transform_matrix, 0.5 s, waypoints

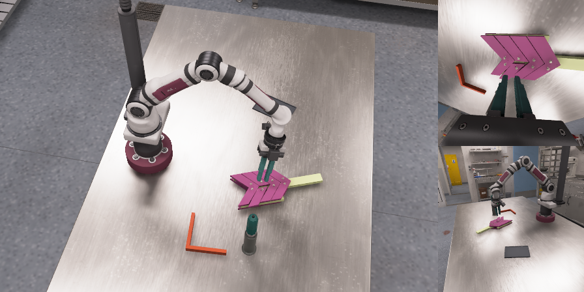R 425 -80 98, -11 -36 -93, 94 26 -21, 14. Camera 445 -1022 1514, -11 59 -80, 98 19 1
matrix: -0.320 0.941 -0.105 0.425 0.894 0.264 -0.361 -0.080 -0.312 -0.210 -0.927 0.098; gripper: 0.014

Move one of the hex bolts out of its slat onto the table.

matrix: 0.216 0.975 -0.059 0.424 0.955 -0.223 -0.196 -0.086 -0.204 -0.014 -0.979 0.084
